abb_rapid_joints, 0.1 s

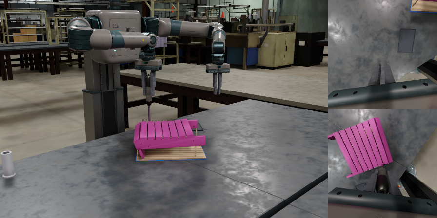R joints 85 33 -93 124 83 -87 -22, 477 -112 242, 0 0 -100, -92 -38 0, 30. L joints 83 66 -100 116 80 -77 23, 505 379 181, 0 0 -100, -48 -88 0, 12. Torso joints 800. Base. Camera 1766 -1172 582, -72 65 -24, 67 74 -1
T_ROB_R: MoveAbsJ [85.1,33.5,-93.2,123.8,83.2,-87.3,-22.0], vmax, fine, tool0;
T_ROB_R: g_MoveTo 29.8;
T_ROB_L: MoveAbsJ [82.7,65.5,-99.6,116.1,79.9,-76.5,23.4], vmax, fine, tool0;
T_ROB_L: g_MoveTo 12.1;
Set_torso [800.5];
Set_base [0.0,0.0,0.0];

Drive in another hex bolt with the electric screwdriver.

T_ROB_R: MoveAbsJ [85.1,33.5,-93.3,123.8,82.8,-87.3,-21.9], vmax, fine, tool0;
T_ROB_R: g_MoveTo 0.3;
T_ROB_L: MoveAbsJ [82.7,65.5,-99.6,116.0,80.0,-76.6,23.4], vmax, fine, tool0;
Set_base [0.0,-0.1,0.0];
